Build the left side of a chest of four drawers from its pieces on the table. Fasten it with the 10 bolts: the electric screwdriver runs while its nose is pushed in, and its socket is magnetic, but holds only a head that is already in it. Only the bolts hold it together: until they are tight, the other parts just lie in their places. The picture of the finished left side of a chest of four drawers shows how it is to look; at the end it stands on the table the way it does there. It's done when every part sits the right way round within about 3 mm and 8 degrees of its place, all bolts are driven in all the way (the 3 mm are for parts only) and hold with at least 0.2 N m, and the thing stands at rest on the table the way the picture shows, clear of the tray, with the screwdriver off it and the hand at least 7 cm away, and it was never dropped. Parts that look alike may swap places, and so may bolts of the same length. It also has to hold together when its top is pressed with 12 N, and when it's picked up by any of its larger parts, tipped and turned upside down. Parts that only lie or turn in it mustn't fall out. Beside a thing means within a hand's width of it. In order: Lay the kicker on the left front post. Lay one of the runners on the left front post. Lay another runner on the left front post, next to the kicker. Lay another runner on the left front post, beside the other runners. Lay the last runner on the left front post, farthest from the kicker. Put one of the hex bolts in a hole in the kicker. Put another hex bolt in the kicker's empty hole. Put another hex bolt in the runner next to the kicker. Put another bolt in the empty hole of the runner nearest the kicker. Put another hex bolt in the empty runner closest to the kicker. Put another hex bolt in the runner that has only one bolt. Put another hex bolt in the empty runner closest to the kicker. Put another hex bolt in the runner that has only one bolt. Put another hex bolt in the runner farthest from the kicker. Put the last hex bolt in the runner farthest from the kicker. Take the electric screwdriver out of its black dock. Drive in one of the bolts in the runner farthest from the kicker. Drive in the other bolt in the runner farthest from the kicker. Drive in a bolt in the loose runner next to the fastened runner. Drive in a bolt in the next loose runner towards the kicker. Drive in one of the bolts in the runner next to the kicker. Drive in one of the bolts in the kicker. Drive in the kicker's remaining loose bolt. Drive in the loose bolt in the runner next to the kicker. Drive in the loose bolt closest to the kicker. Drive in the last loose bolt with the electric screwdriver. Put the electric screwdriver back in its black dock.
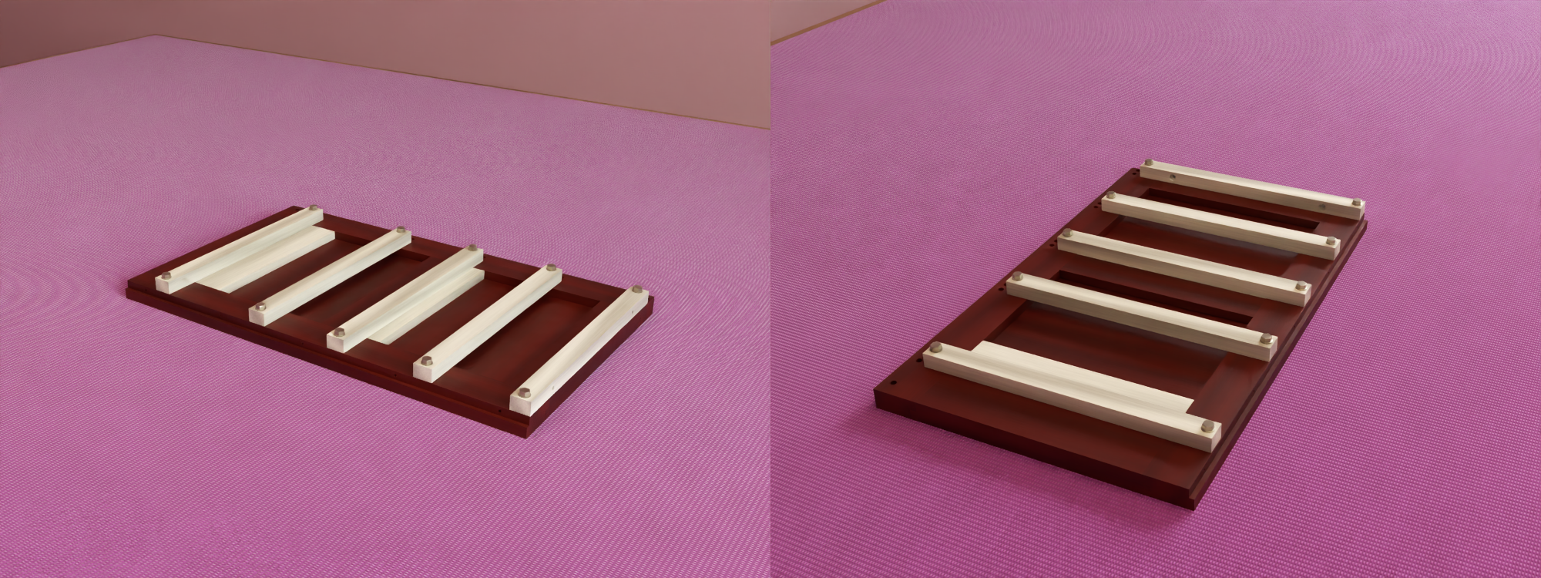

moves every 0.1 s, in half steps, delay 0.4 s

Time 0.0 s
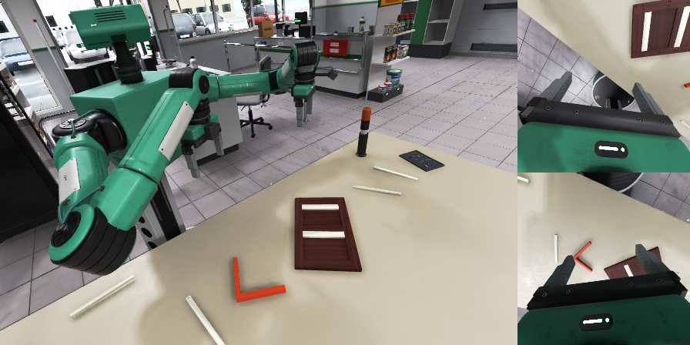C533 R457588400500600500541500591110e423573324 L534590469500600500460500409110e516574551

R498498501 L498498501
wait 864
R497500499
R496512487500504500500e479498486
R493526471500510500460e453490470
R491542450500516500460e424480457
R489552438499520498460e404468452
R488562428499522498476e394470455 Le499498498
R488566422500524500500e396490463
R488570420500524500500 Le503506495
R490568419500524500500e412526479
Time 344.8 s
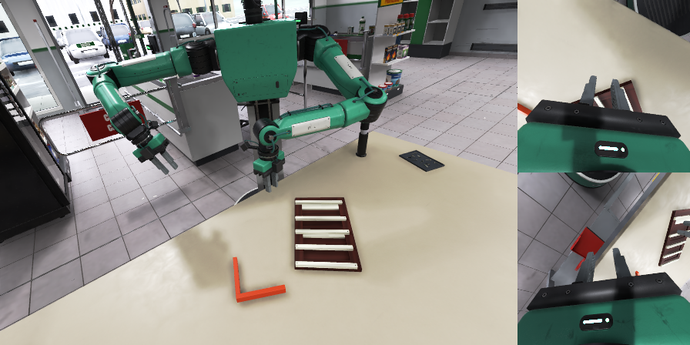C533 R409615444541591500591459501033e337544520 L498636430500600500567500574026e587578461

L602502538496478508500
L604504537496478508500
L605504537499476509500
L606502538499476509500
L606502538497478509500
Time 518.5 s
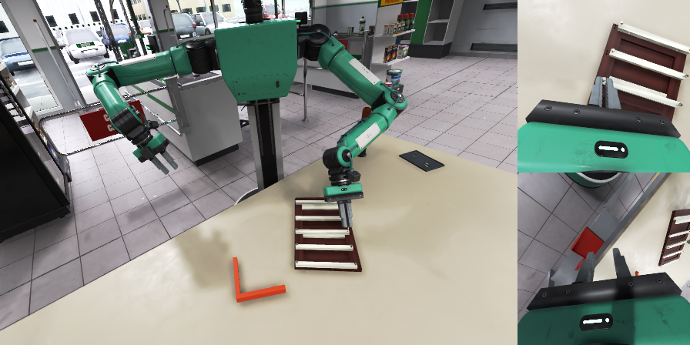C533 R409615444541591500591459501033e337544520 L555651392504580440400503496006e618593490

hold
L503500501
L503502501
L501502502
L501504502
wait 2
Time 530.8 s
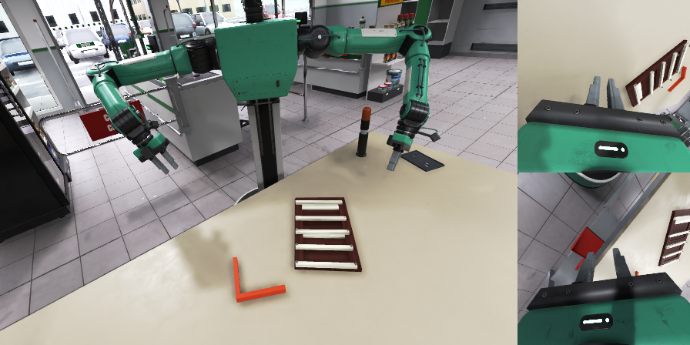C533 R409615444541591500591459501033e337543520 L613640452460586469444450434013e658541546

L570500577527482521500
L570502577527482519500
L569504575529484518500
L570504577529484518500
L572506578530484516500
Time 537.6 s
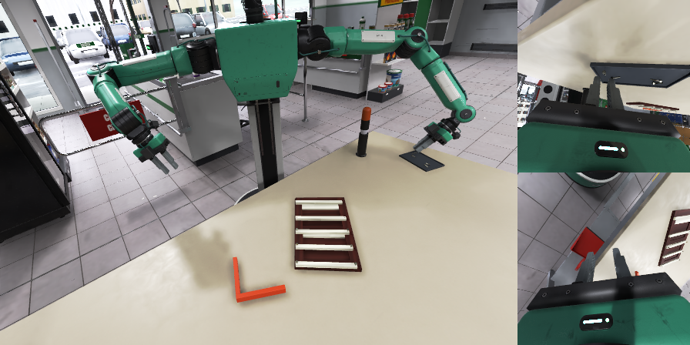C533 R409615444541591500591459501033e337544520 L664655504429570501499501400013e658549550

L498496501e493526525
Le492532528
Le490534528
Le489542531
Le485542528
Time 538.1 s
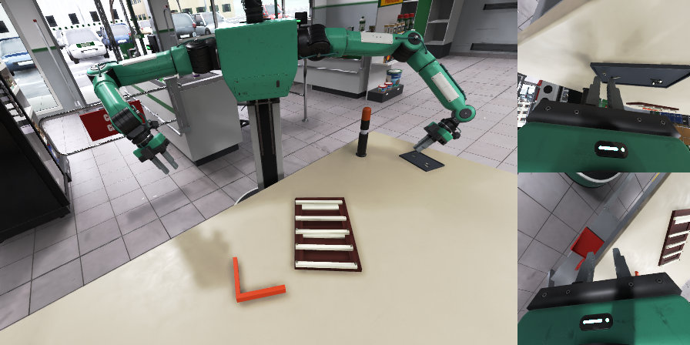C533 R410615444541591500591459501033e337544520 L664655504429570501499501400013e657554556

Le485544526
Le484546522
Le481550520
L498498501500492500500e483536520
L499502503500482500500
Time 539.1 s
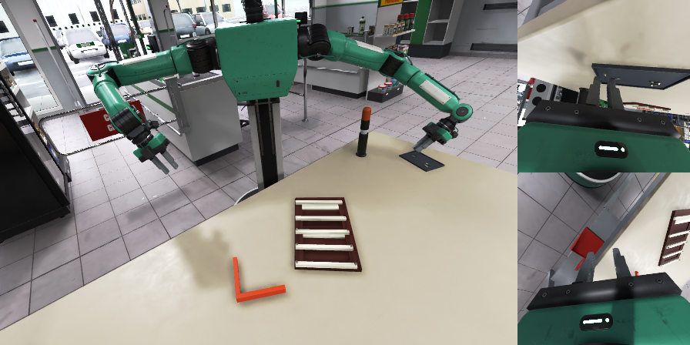C533 R410615444541591500591459501033e337544519 L664655504429570493511501401013e649573570

L501498502
hold
hold
hold
L498504501
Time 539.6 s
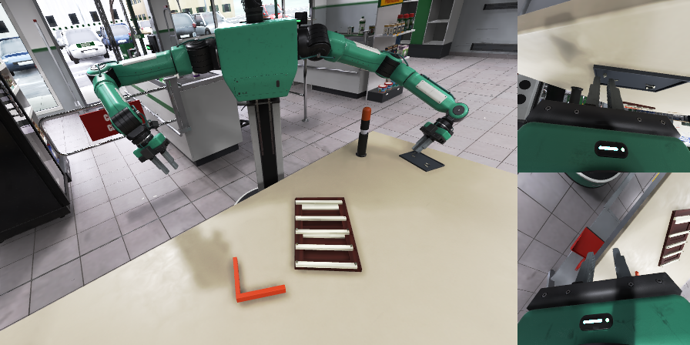C533 R410615443541591500591459501033e337544519 L664656504430570487519502402013e648574573

L497508499
L498508501
L498504501
L499498503
hold
hold
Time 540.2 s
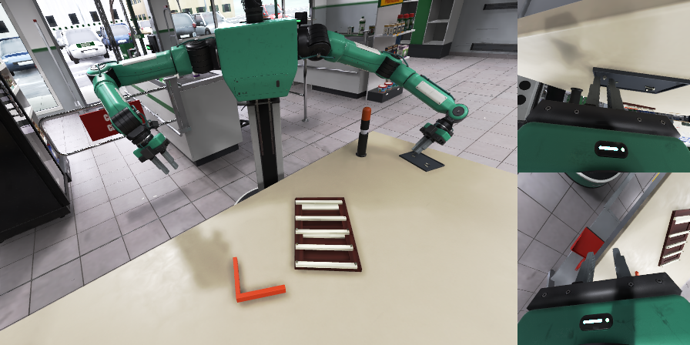C533 R410615444541591500591459501033e337544519 L664657504430570487519502402013e648575573

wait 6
L499494503
L498492501
L500494500
hold
hold
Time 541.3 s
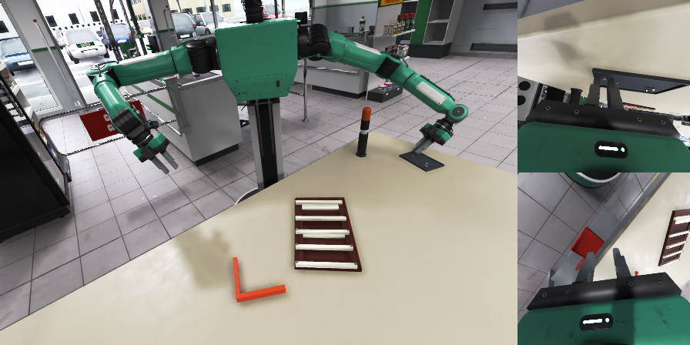C533 R410615444541591500591459501033e337544519 L664657504430570487519501402013e648575573

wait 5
L498500501
L498502501
L499506503
L499506503
hold
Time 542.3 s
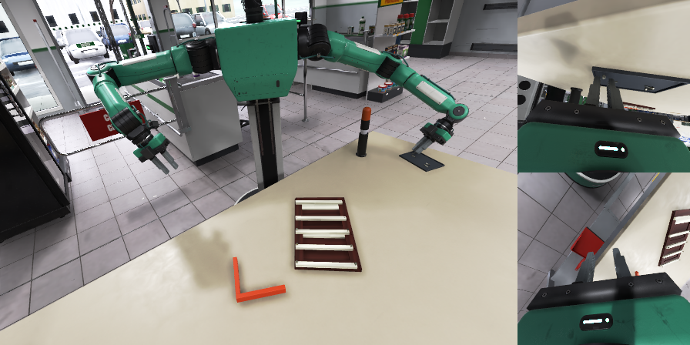C533 R410615444541591500591459501033e337544519 L664656504430570487519501402013e648575573

L499498503
hold
hold
hold
hold
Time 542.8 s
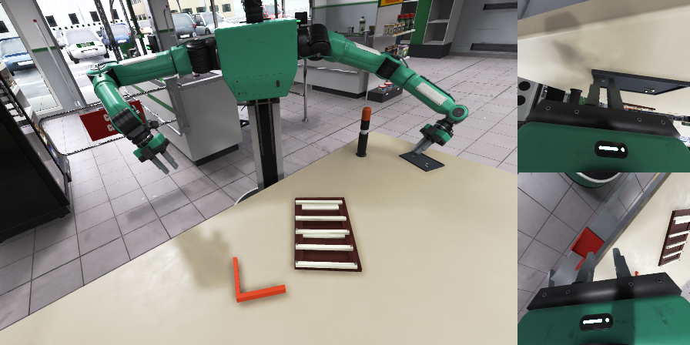C533 R410615444541591500591459501033e337544519 L664658504430570487519501402013e648576572

hold
hold
hold
L498498501500500500496
hold
L498498501500500500497
hold
L501498502
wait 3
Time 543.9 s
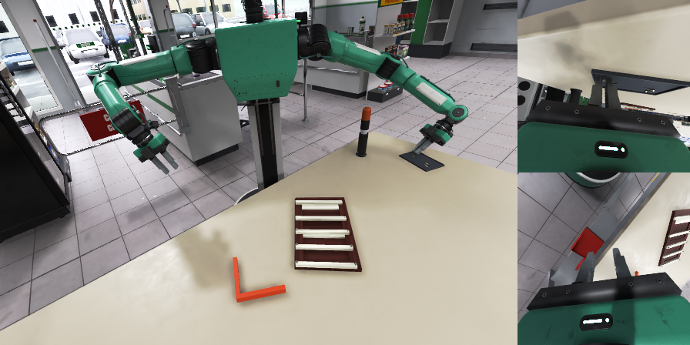C533 R410615444541591500591459501033e337544519 L664658503430570487519502402006e648576572

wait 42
L498486501499500498500
L498462501497500497500
L501442491496500493500
L507430469494502487500
L515430441493504483500
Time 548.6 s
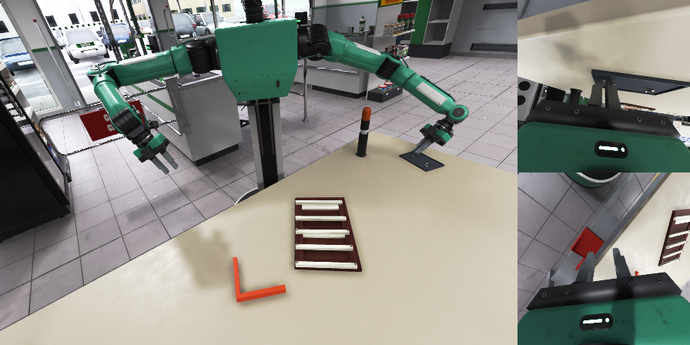C533 R410615443541591500591459501033e337544519 L664657503430571487519501402006e648575573

L521444418493504483500
L523456405493504483500e526468442
L521460399492504481500
L513462400492504481500
L499464396492502480500
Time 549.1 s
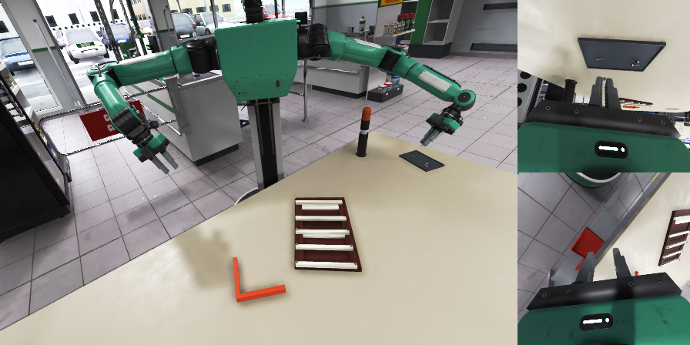C533 R409615444541591500591459501033e337544519 L667641492439578485517494402006e651567572

L483470405492502481500e515450439
L471476419493504483500
L464480430495504485500e505480461
L452484431495502485500
L439484425493504483500
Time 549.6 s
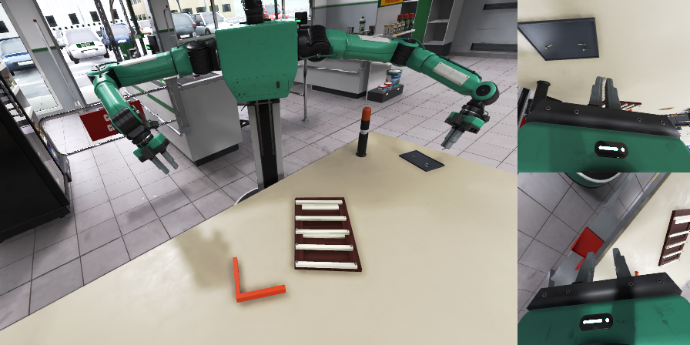C533 R410615444541591500591459501033e337544520 L669633466451585481512486402006e656559558

L428486424494504481500
L421488426494504481500
L417488429494506481500
L416488432494506481500
L415488434494504481500
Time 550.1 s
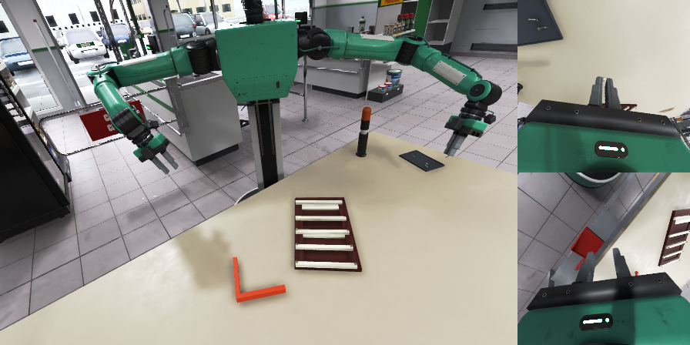C533 R410615444541591500591459501033e337544520 L656628446464591479506479402006e657556547

L414490439497504482500
L413492441497506482500
L410492440496506480500
L411492444496504480500
L408494445497504482500
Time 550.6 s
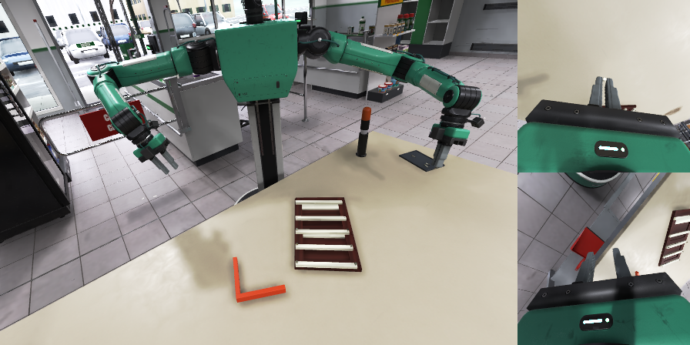C533 R409615444541591500591459501033e337544520 L632625425481595476496475403006e650574531

L408494447497506482500
L407494449499506482500
L406496452498506480500
L404498454498506480500e436514421
L401500457499506482500
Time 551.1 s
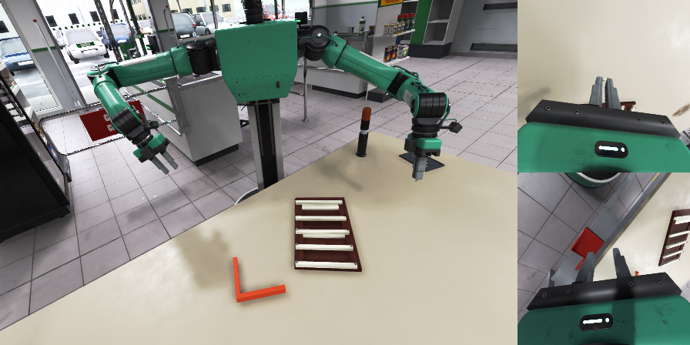C533 R409615444541591500591459501033e337544520 L610624411495596474488474404006e641583515

L402500459499504482500
L401502466500504481500
L396502469500506481500
L396504476500506481500e417502434
L395506484500504481500
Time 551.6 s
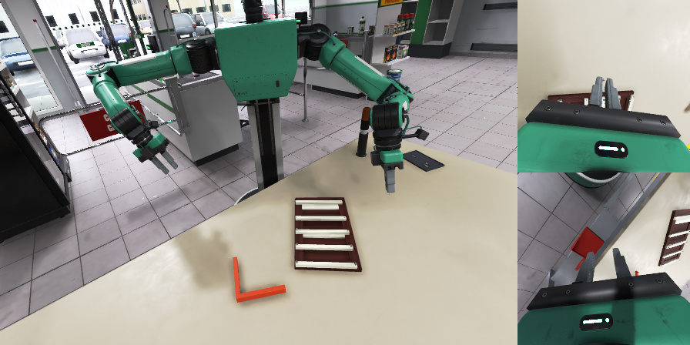C533 R409615444541591500591459501033e337543520 L583624398511596473478476405006e625589494

L396510496500504481500
L399514510501506483500
L403520530501506483500e429508472
L410522547500504481500
L417526557502504480500
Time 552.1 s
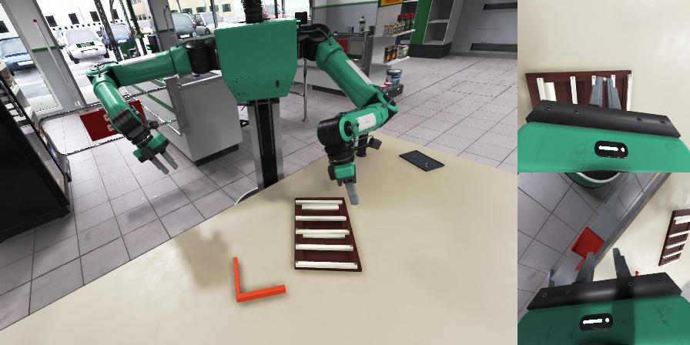C533 R409615443541591500591459501033e337544520 L555626391527592473471481406006e603591476

L419530563503504482500
L425536561503504482500
L431542555505504482500e434518497
L450552541504504484500
L475560522502502487500
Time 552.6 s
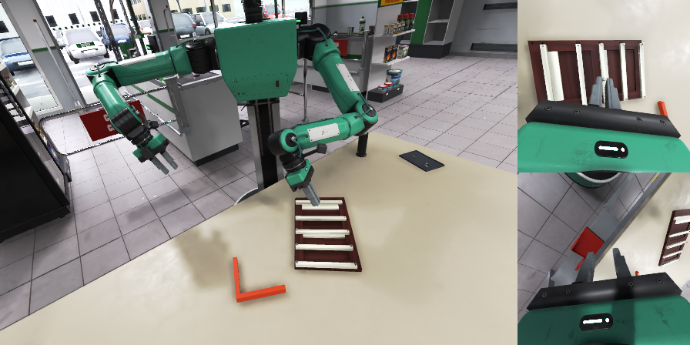C533 R409615444541591500591459501033e337543520 L528633403543586472463489408006e581596470

L495556510501502491500
L499542504
L503522501
L501508502
hold
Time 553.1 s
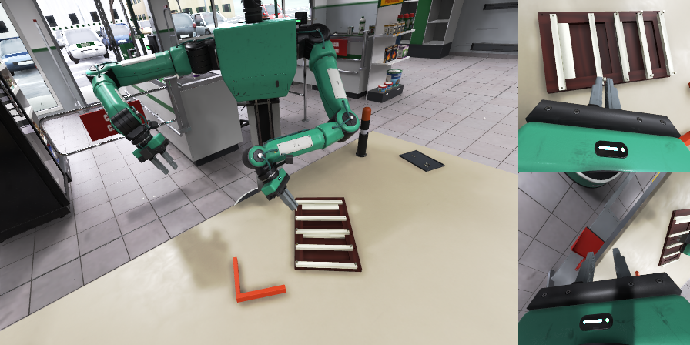C533 R409615443541591500591459501033e337544520 L517647412554580473460497409006e568601472

hold
hold
hold
hold
hold
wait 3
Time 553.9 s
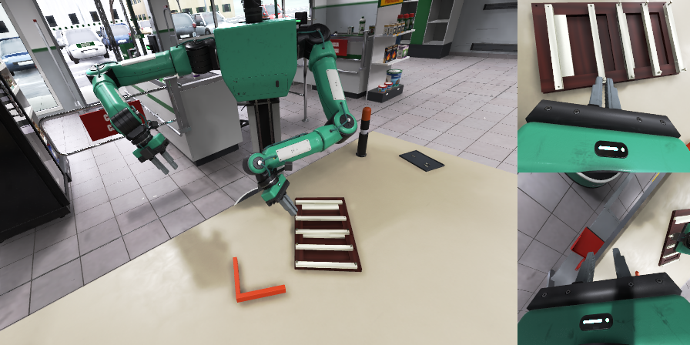C533 R409615444541591500591459501033e337544520 L516650412554580473459497409006e568602473

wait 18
L503500501
L503502501
L503504501
L503504501
L503504501
L501504502
hold
hold
L503500501
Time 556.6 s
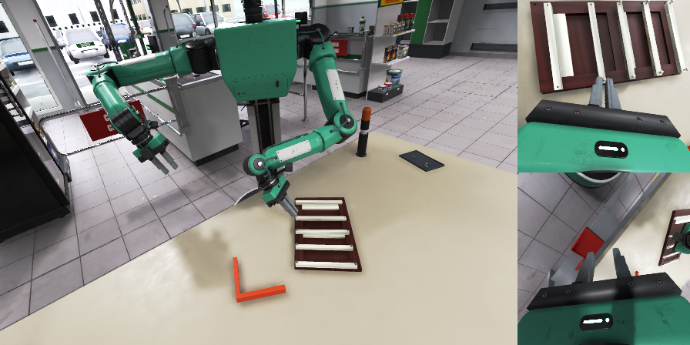C533 R409615444541591500591459501033e337544520 L517652412554580473459497409006e568603473

hold
L503500503
L503502503
hold
hold
hold
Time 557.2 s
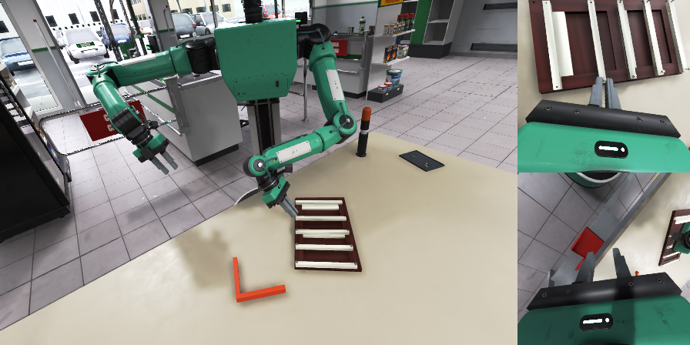C533 R409615444541591500591459501033e337544520 L517652412554580473459497409006e567603473

hold
hold
hold
hold
hold
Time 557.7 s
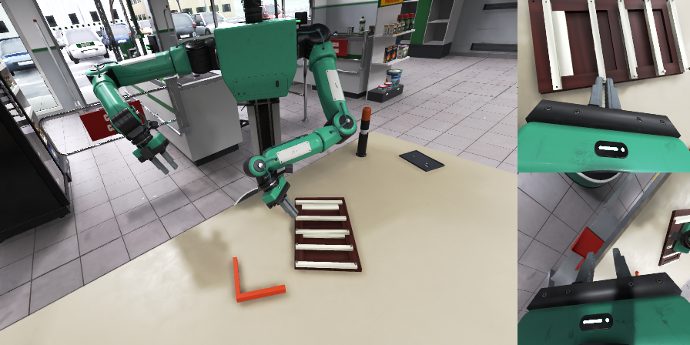C533 R409615444541591500591459501033e337544520 L517653412554580473459497409006e568603474

hold
hold
hold
hold
hold
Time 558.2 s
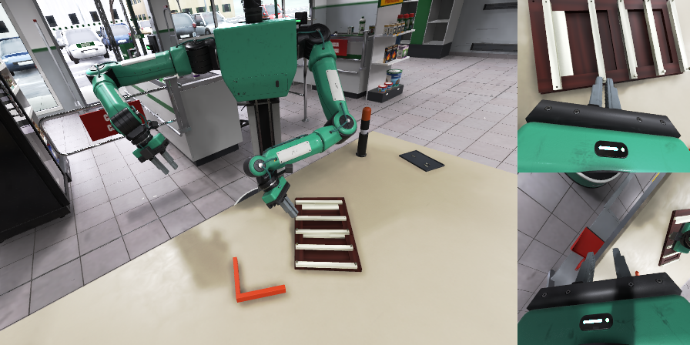C533 R409615444541591500591459501033e337544520 L517653412554580473459497409006e568603474

hold
hold
hold
hold
hold
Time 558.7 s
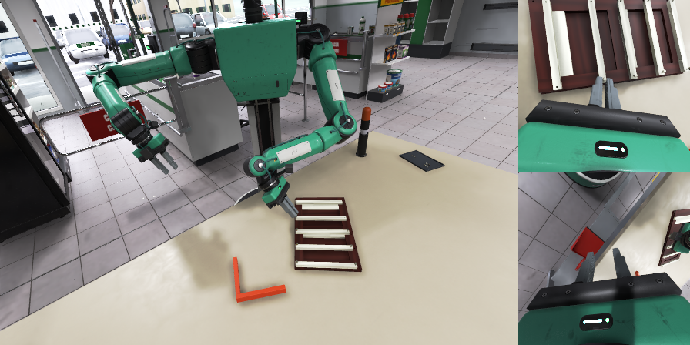C533 R409615444541591500591459501033e337544520 L517653412554580473459497409006e568603474

hold
hold
hold
hold
hold
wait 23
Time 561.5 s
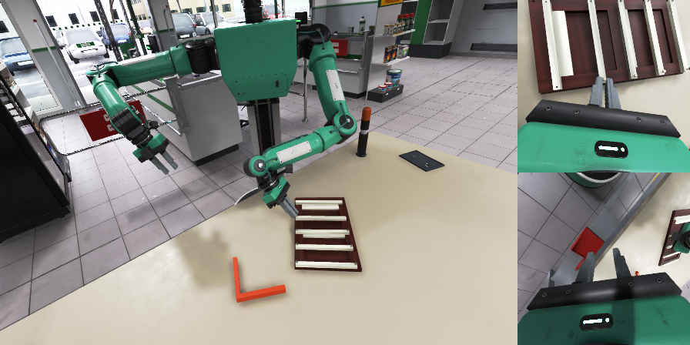C533 R409615444541591500591459501033e337544520 L517653412554580473459497409006e568603474

hold
hold
hold
hold
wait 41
L501500502500500500507
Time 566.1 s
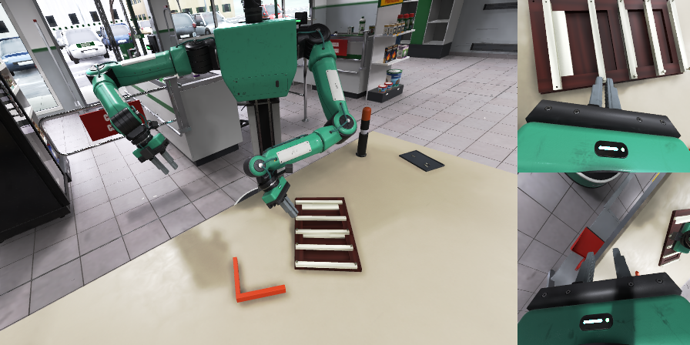C533 R409615444541591500591459501033e337544520 L517653412554580473459497409006e568603474

hold
L501498502
hold
L503496501
L503480501504504499500e503486489
